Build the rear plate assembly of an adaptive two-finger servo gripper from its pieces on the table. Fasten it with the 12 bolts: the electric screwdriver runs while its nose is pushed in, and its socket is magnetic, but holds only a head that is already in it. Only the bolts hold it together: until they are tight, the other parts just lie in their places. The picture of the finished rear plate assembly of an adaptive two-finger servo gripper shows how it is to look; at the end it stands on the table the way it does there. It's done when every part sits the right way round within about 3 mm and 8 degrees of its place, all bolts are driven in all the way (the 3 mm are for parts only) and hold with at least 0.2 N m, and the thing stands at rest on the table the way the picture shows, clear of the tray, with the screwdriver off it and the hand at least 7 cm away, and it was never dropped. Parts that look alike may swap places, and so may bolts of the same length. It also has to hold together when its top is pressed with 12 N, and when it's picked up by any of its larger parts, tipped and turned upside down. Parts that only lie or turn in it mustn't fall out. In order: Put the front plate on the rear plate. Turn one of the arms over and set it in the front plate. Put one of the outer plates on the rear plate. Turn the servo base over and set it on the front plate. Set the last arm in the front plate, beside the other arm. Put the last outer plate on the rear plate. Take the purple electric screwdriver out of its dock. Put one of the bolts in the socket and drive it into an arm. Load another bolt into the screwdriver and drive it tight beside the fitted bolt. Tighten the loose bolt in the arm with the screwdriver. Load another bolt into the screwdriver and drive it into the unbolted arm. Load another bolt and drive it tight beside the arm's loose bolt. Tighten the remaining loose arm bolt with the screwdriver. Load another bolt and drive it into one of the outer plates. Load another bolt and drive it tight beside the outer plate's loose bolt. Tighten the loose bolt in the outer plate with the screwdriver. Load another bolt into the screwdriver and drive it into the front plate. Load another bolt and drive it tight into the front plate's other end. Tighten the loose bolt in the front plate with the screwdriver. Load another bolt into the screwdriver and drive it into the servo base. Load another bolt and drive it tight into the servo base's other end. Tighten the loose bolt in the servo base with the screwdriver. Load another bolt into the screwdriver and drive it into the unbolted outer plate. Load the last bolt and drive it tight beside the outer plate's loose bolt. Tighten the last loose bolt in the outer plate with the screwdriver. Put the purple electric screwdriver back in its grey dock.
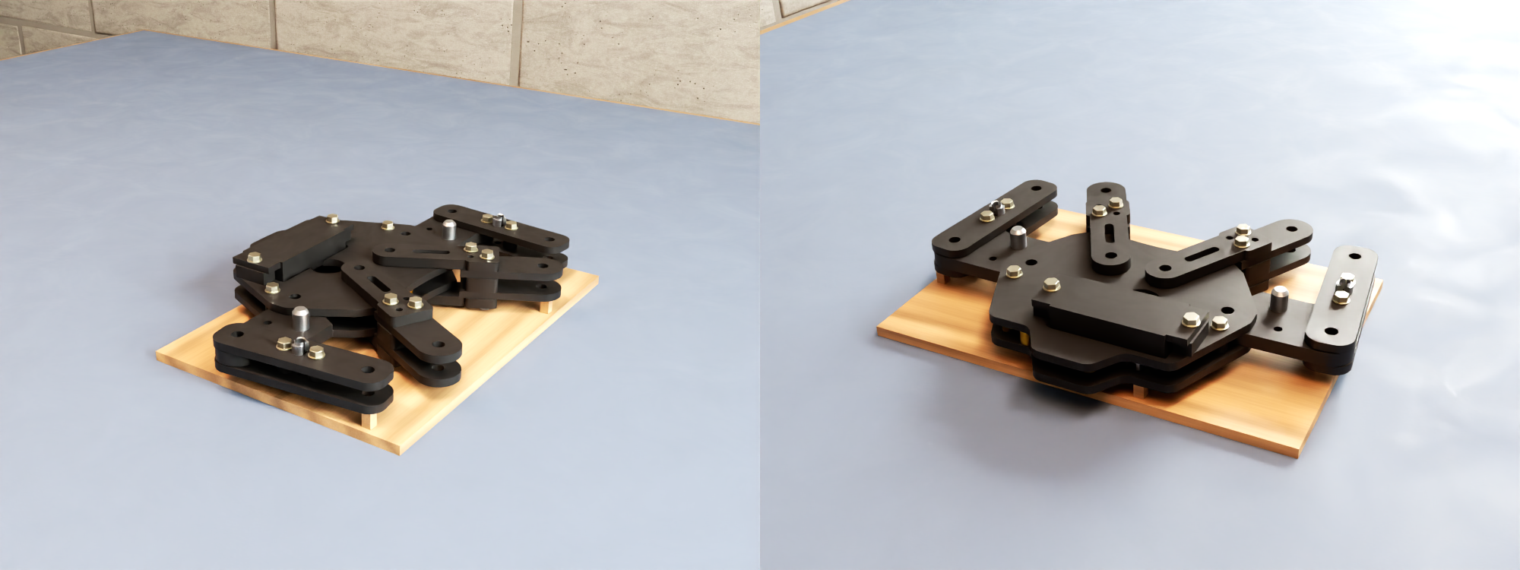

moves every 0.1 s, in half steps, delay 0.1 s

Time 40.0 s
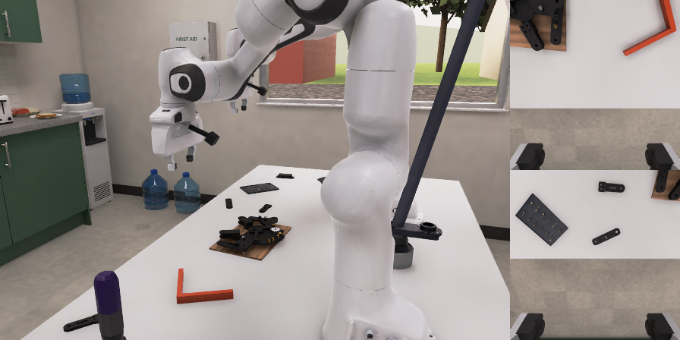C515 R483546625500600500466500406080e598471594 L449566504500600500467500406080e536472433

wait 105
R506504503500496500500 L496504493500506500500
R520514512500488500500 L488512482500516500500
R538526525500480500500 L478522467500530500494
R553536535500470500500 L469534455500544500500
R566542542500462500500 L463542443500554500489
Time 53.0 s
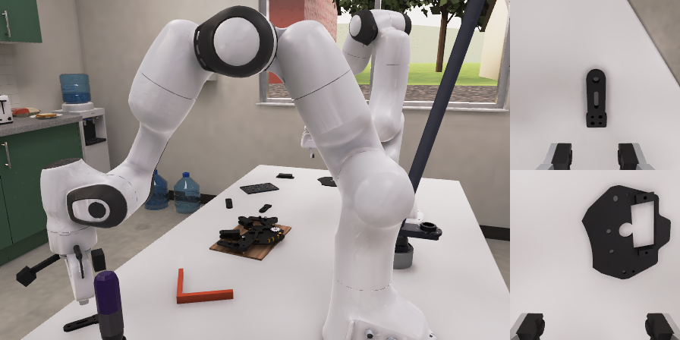C515 R576607685500600499600500493080e606473609 L406619434500600500449500586036e494492425

R536524521502482499500
R526518515501486497500
R520514512501490497500
R511510508500494500500
hold
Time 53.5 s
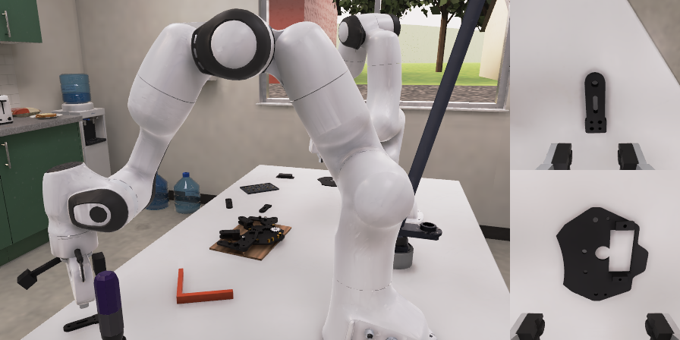C515 R585612689500600500600500509080e598475615 L406621434499600500449500586036e493493425

R500500500
hold
hold
hold
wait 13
R500506500
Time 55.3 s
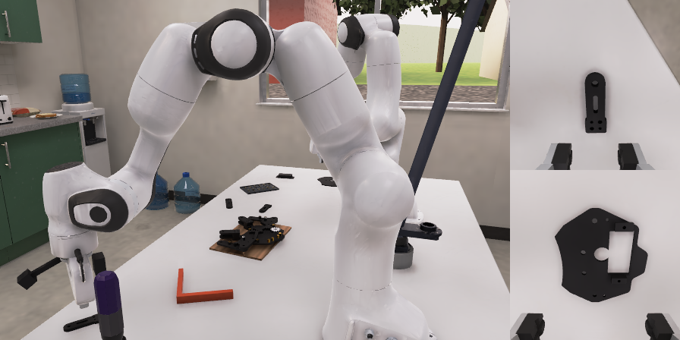C515 R585612690500600500600500509080e597475615 L406621434499600500449500586036e493493425

R496520500
R490538498
R487552498
R487558498
R489556497
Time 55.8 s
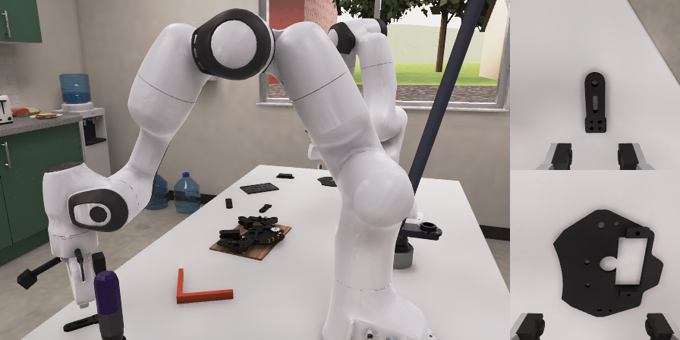C515 R583621689500600500600500509080e589479620 L406621434499600500449500586036e493493425

R492548498
R496538497
R497528499
R498520501
R499518498e503510519
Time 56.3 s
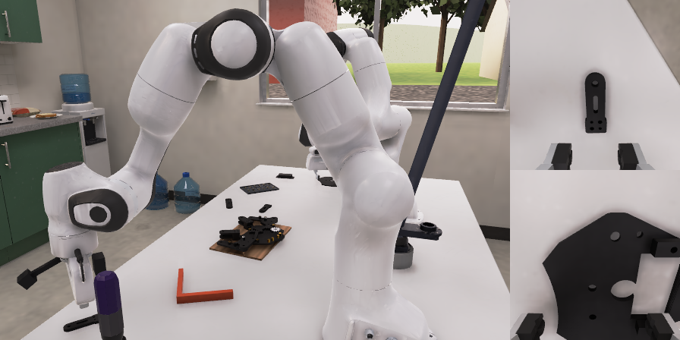C515 R581632689500600500600500509080e582486630 L406621434499600500449500586036e493493425

R502514499
R500510500e509504513
R498506501
R500506500
Re508502507
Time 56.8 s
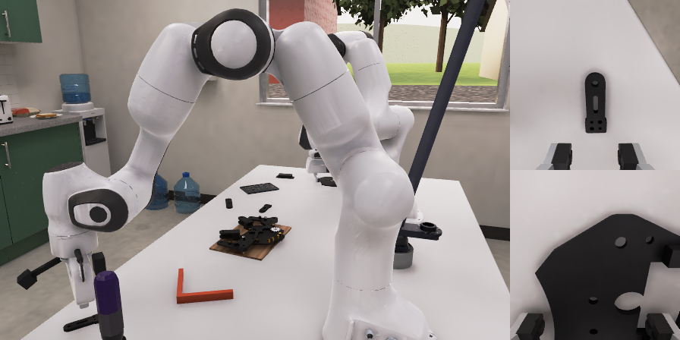C515 R581635689500600500600500509080e583488633 L406621434499600500449500586036e493493425

R500502500
hold
hold
R500500500500500500495
hold
hold
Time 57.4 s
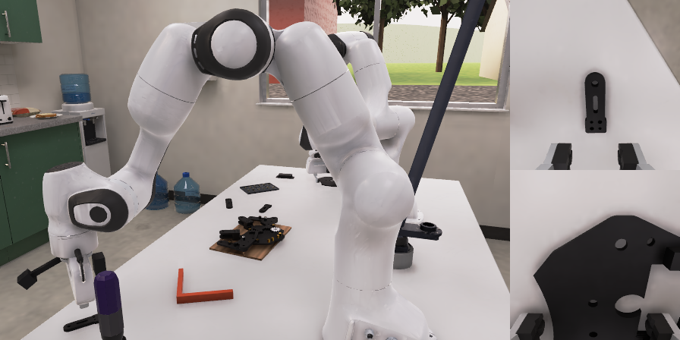C515 R581635689500600500600500509080e584488634 L406621434499600500449500586036e493493425

R500500500500500500495
hold
R500500500500500500495
hold
R500500500500500500495
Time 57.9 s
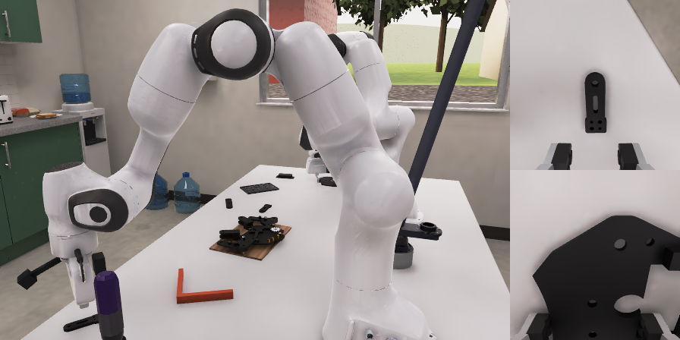C515 R581635689500600500600500509067e584488634 L406621434499600500449500586036e493493425

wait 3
R500490500
R502476499
R500464500
R500462500
R498466501
